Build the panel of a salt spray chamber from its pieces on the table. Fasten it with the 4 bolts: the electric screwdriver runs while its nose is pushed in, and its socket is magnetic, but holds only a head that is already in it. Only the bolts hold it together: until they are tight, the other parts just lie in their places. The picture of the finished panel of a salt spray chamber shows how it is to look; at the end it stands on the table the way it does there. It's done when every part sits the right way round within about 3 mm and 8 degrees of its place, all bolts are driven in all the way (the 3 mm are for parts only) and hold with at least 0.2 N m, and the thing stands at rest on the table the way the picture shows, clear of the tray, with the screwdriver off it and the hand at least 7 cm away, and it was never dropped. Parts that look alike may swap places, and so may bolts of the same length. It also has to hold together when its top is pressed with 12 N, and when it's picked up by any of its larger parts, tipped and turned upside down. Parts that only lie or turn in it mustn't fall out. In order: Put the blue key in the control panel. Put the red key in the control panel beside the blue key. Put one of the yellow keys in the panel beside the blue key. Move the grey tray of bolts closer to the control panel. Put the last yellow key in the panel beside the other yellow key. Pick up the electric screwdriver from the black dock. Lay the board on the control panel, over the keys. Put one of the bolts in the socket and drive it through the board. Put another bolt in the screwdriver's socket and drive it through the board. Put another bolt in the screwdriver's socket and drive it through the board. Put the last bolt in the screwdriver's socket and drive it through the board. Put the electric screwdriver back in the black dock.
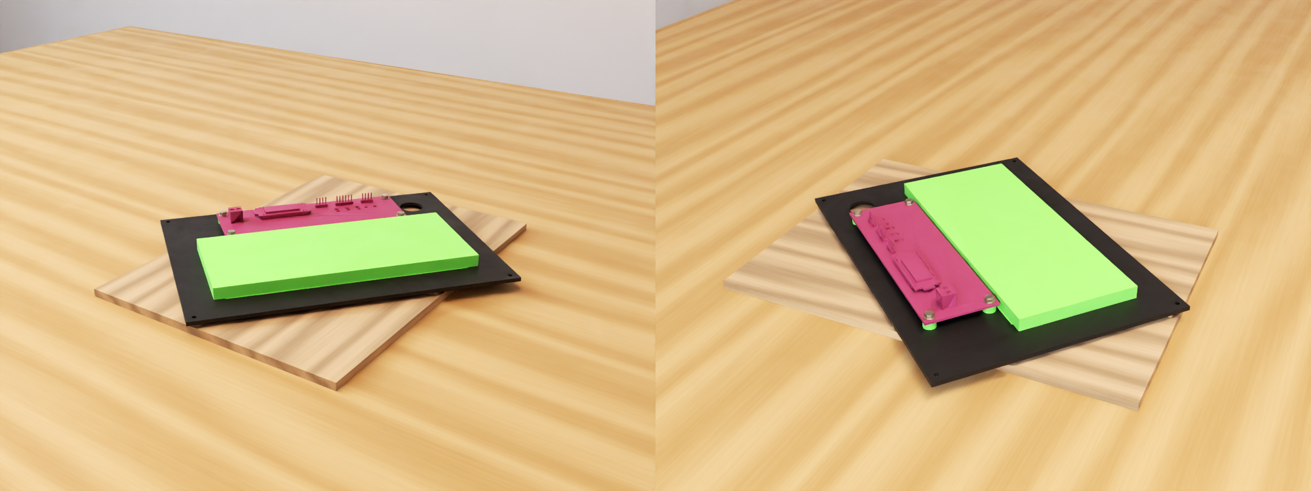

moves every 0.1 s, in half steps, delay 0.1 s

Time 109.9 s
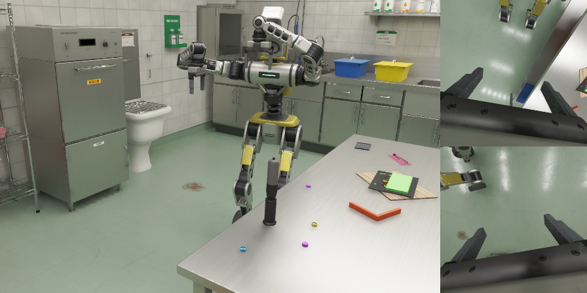C519 R471595749500600500461500408110e450563815 L547562736500600500592500461110e609541720

R496500502 B542500492
R496500502 L497500501 B547499491
R496502502 L496500499 B552499490
R498502503500502500500 L497500501500502500500 B557499490
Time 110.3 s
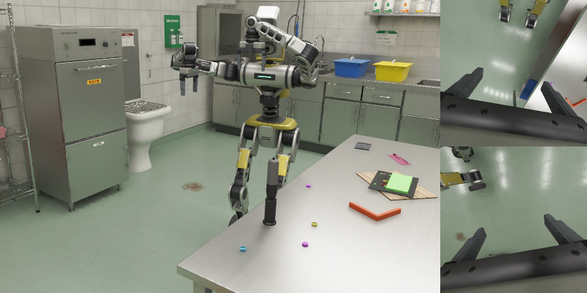C519 R460595733500600500458500409110e440563799 L535562717500600500591500458110e596541698

L498502499 B561500489
R500500500 B564500488
R499500502 B567499487
R498500503 L496500502 B569499487
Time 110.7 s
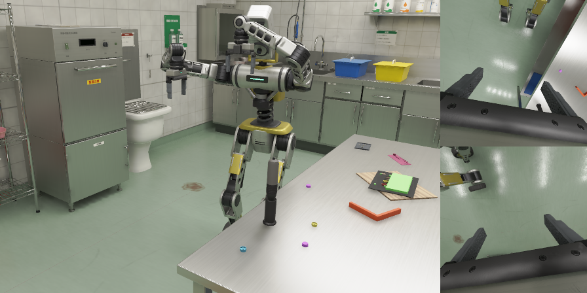C519 R448595715500600500454500411110e432563784 L522562697500600500589500454110e585541679

B571499487
R499500502 B572499486
L501500498500502500500 B573499486
L500500500 B572499486
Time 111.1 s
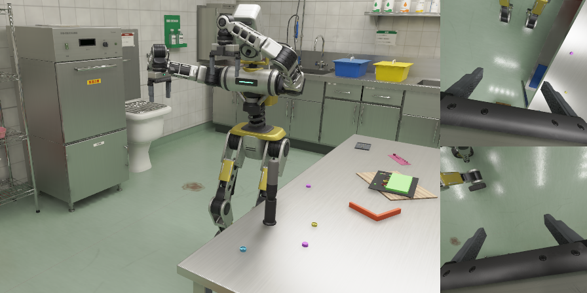C519 R431595693500600500450500413110e418563762 L504562671500600500587500450110e566541651

B572499487
B570499487
R501500498 B568499487
B565500488
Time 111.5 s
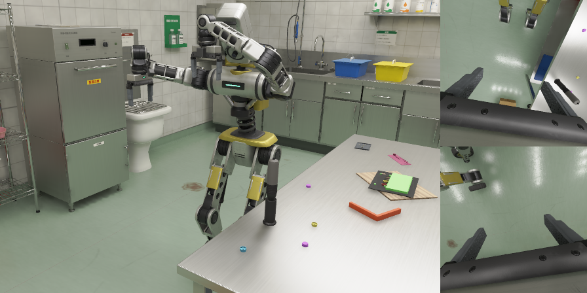C519 R413595670500600500447500415110e403563740 L486562645500600500584500446110e547541623

L502500501500498500500 B562500488
R501500498 L503500499 B559499489
B555499490
B550500491
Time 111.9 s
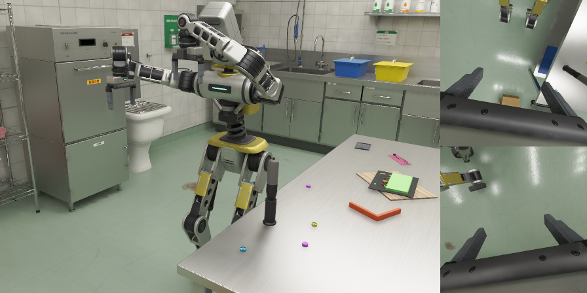C519 R398595651500600500444500417110e390563721 L469562624500600500583500444110e529541599

R501500498 L503498499 B544500492
R502498497 B538500493
R502500497 B533500494
R501500498500498500500 L502500501500498500500 B527500494
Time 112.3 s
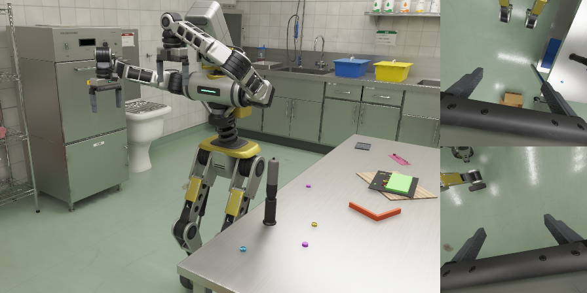C519 R386595637500600500442500419110e378563704 L457562608500600500581500442110e514541579

R501500498 L503500499 B520499496
R501498498 L504500501 B513500497
R502498497 L504500501 B507500499
R505498493500498500500 L507500497500498500500 B502500502
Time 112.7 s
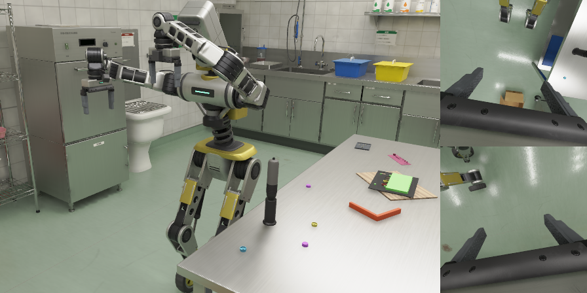C519 R382595632500600500442500419110e374563699 L453562603500600500581500442110e510541573

R507500490500496500500 L508500496500496500500e511494498 B501500509
R508500484500496500500 L511500495500496500500 B503500517
R510500475500494500500 L515500488500494500500 B506500525
R510502471500494500500 L517500485500494500500 B509500533
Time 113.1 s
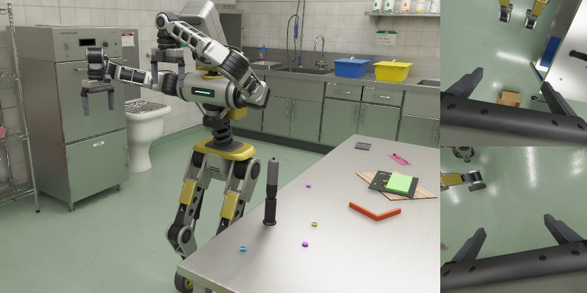C519 R384594624500600500447500415110e373563694 L457562600500600500585500447110e514540573

R513500470500494500500 L518500488500494500500 B510500541
R515500471500492500500 L518500491500492500500 B511501549
R515500474500492500500 L520500492500492500500 B513501555
R514500476500494500500 L520498492500494500500 B514501561
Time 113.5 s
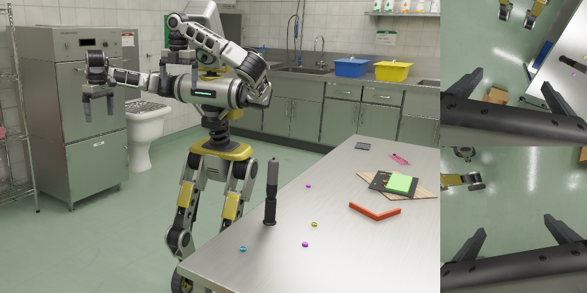C519 R395595596500600500466500406110e371562660 L471562588500600500594500467110e533541570

R513500477500494500500 L516500494500494500500e519496501 B515501566
R515500481499494502500 L514500497500494500500 B516501571
R515498486499496502500 L513498499 B517501575
R512500486500496500500 L511500498500496500500 B518501578
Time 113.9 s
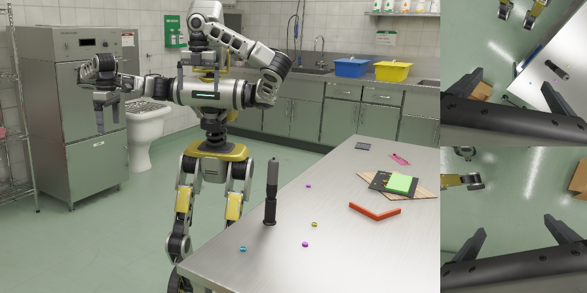C519 R414595566500600500491500400110e376561623 L490562577500600500600500491110e554540574

R511500491500496500500 L510500500 B518501581
R510500492 L510500500500498500500 B519501582
R508500496 L507500500500498500500 B519502582
B519502582
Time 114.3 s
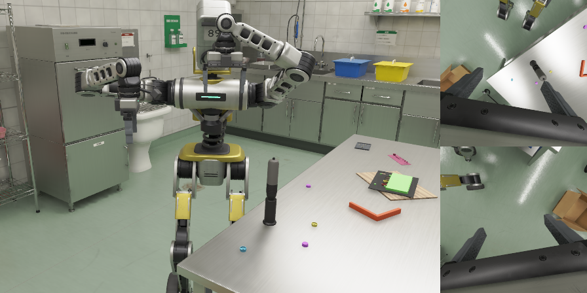C519 R442595539500600500518500402110e390561585 L512562570500600500598500518110e575541583

R502500501 B518501581
R499500502 L499500502 B517501578
R493500503 L494500501500502500500 B517501575
R491500503 L494500498 B516501572
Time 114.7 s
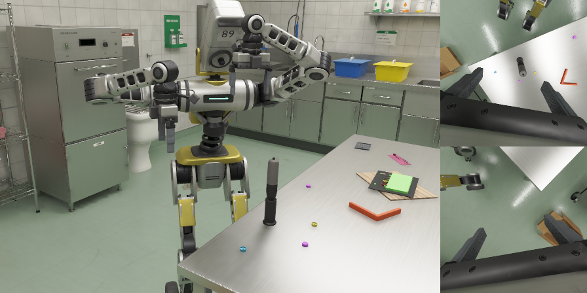C519 R468595524499600500538500407110e405561561 L530562569500600500592500538110e587541593

R488500504500502500500 L493500495500502500500 B515501567
R485498504500504500500 L491500496501504498500 B514501561
R481498504500506500500 L489500495500506500500 B513501556
R477500501500506500500 L488500492500506500500 B511501549
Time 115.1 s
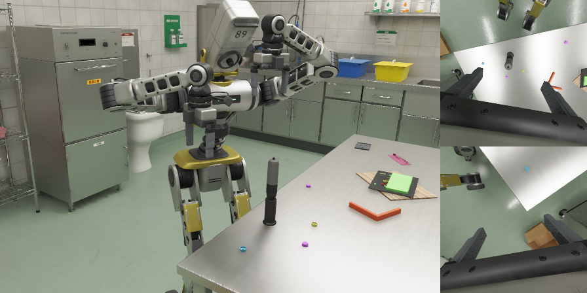C519 R494595515499600500555500416110e429561535 L547562570500600500584500555110e599541608

R476500500500504500500 L487500491500504500500 B509500542
R473500501498506499500 L482498490500506500500 B508500534
R468500500499508497500 L481498489500508500500 B506500526
R468500500500508500500 L482500488500506500500 B504500518
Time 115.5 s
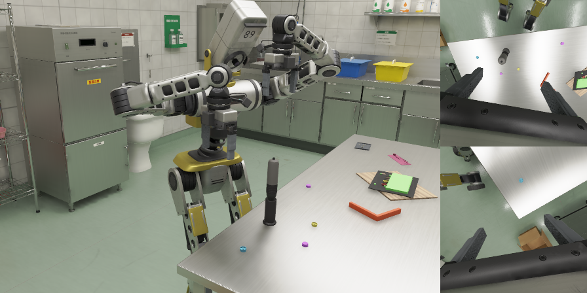C519 R504595512500600500560500420110e437562527 L553562570500600500580500560110e601540613

R468498500500506500500e473498511 L483500489500506500500 B502500510
R468498500500506500500 L483500489500508500500
R471500500500506500500 L483500489500506500500
R480502501500504500500 L487500491500504500500
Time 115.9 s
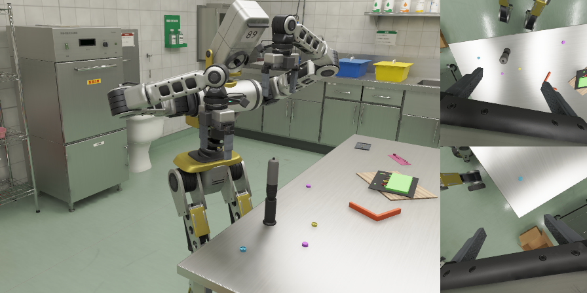C519 R500595511500600500558500418110e435562527 L551562569500600501582500558110e599540612

R489500502500502500500 Le495506489
R497500501502502501500 L501500498500502500500
hold
hold
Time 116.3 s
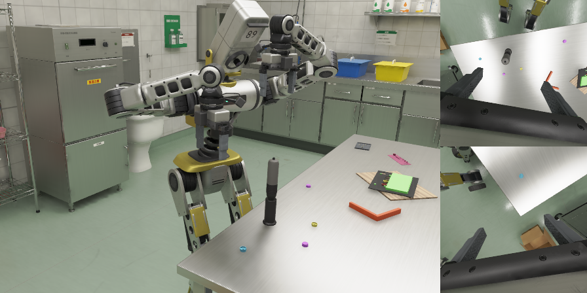C519 R498595511500600500556500417110e432563528 L550562568500600501583500556110e598541610

hold
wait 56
L503504499500496500460
L506510499500488500460e505490513
L511522495500476500460e509480526
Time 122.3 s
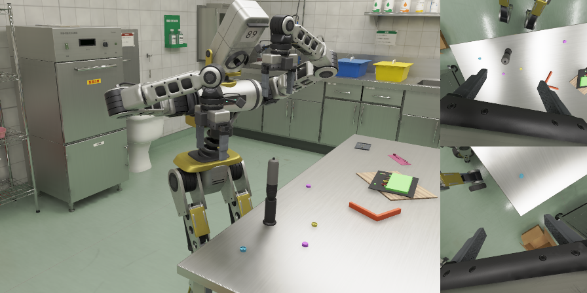C519 R498595511500600500556500417110e432563528 L551563567500600501581500559070e598540611

L519534494500458500460
L526546491500444500500
L532554488500436500500e526512518
L535558488500434500500
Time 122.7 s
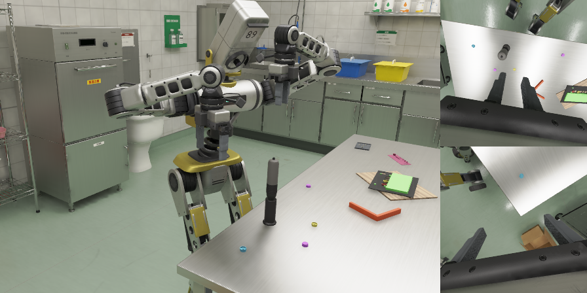C519 R498595511500600500556500417110e432563528 L555571566500600501558499582030e601540615

L535558488500432500500
L535556485500432500500
L535554485500432500500
L533554486500432500500
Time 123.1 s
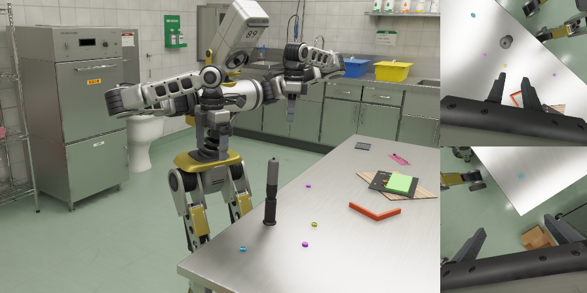C519 R498595511500600500556500417110e432563528 L563583563500600501510499600030e606543618

L535554485498432499500e515512513
L535556485498432499500
L533556486500430500500
L532556488500432500500
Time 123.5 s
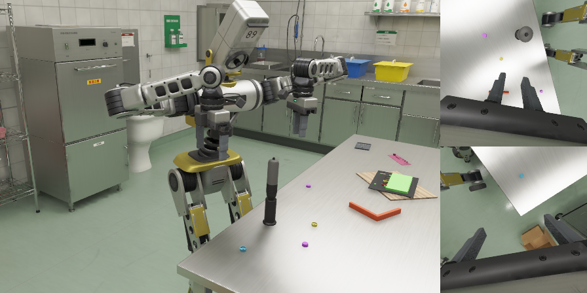C519 R498595511500600500556500417110e432563528 L570596560500600500459500591030e610547620

L531556487498432499500
L532558488498432499500
L534558489500432500500e509514504
L534556489500432500500
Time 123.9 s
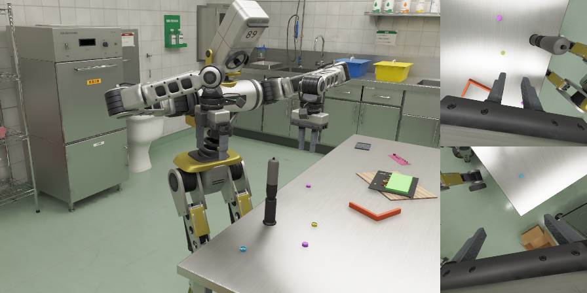C519 R498595511500600500556500417110e432563528 L577608557500600500419500559030e612551620

L535554488500432500500
L535556488500430500500
L531558490498430499500
L526558491498432499500
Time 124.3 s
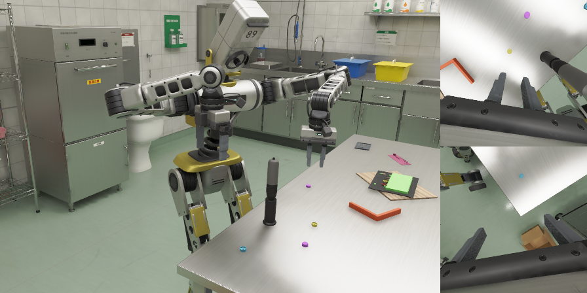C519 R498595511500600500556500417110e432563528 L585621555500600501401500511030e614555620

L516560494500432500500
L511564495500432500500e498518489
L504566498500432500500
L501564498498432499500
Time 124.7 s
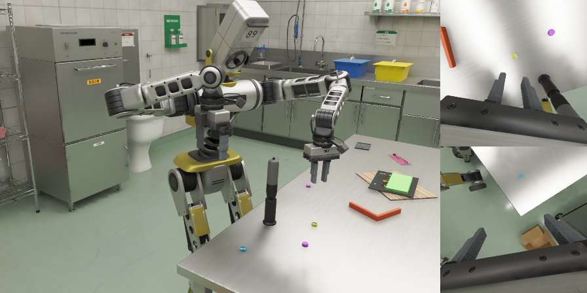C519 R498595511500600500556500417110e432563528 L588634554500600500408500460030e614560619

L501566498498432499500
L501566498500432500500
L498566499500432500500
L497566501500438500500
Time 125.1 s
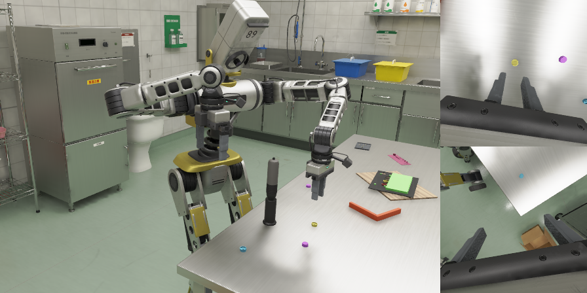C519 R498595511500600500556500417110e432563528 L588651554500600500445500416030e613567615

L500562500500452500500
L502552501500470500500
L500536500
L500520500498498499500
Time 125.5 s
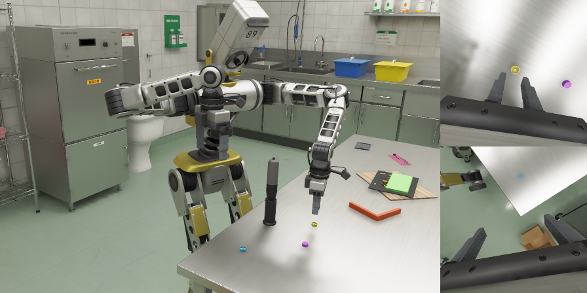C519 R498595511500600500556500417110e432563528 L588661554500600501467501406030e612572613

hold
hold
hold
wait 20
L500506500
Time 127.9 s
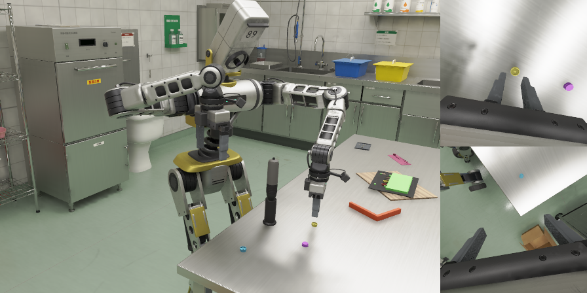C519 R498595511500600500556500417110e432563528 L588663554501600500467500406030e612574612

L499514497
L499526497
L501536496
L502534497
